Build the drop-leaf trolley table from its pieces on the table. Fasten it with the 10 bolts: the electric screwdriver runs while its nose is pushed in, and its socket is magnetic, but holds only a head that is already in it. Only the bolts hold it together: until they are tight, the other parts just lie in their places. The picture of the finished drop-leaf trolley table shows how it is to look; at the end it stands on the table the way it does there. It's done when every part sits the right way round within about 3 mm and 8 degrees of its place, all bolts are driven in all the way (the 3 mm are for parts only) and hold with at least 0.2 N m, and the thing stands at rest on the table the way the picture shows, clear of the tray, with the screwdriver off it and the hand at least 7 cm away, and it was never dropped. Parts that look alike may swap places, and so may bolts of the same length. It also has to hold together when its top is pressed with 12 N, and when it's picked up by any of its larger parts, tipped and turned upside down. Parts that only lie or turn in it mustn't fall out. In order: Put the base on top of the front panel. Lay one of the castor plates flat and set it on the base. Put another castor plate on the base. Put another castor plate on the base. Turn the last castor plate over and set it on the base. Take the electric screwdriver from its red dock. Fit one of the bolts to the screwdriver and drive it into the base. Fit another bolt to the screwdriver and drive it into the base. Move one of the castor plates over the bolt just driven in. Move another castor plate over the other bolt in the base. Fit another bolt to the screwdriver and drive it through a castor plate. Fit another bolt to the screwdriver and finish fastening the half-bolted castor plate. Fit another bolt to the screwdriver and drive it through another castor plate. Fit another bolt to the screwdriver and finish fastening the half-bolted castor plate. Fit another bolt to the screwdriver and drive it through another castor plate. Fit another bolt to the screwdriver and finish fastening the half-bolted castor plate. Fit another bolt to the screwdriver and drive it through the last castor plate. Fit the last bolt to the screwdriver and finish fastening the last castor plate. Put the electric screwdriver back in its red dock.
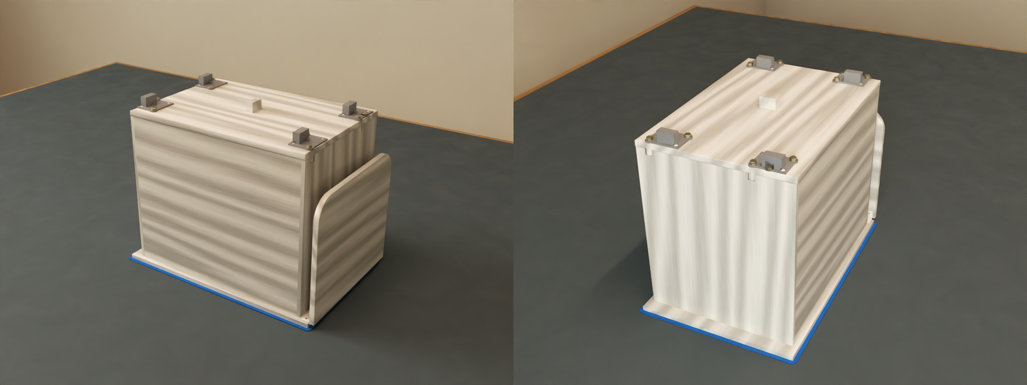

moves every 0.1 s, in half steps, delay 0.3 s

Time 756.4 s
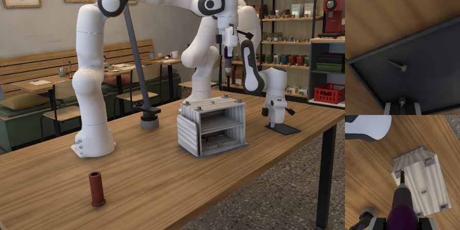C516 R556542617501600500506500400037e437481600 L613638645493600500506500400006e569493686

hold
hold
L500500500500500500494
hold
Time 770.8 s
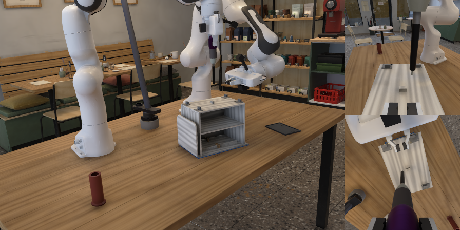C516 R539529604501600500516500401037e417475597 L557571606411517458457500590010e550480698

R524542546 L553500529
R513552526 L532502517
R505546508 L512502507
R500530500
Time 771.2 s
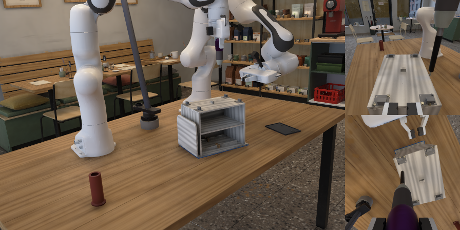C516 R548535619501600500516500401037e427477600 L574570613411517458457500590010e555482697

R498512496
R498502499
L500500500
hold
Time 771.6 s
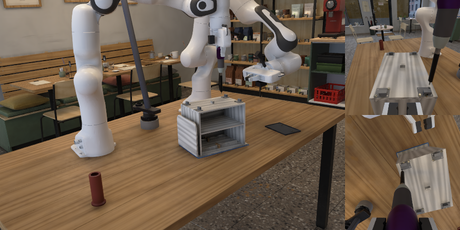C516 R548543621501600500516500401037e430478601 L576570615411516458458500591010e557483697

hold
hold
hold
hold
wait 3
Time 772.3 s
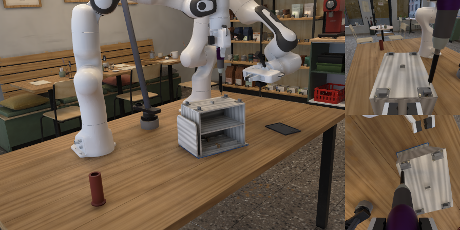C516 R548543621501600500516500401037e429478601 L576570615411516458458499591010e557483697

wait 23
R500502500
R499508502
R499508502
R501504503
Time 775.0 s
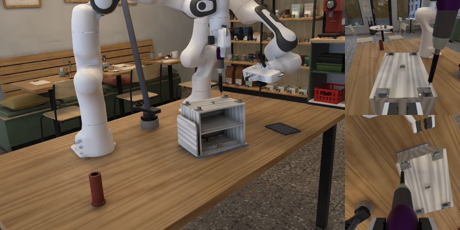C516 R548543621501600500516500401037e429478601 L576570615411516458458499591010e557483697

hold
R500498500
hold
hold
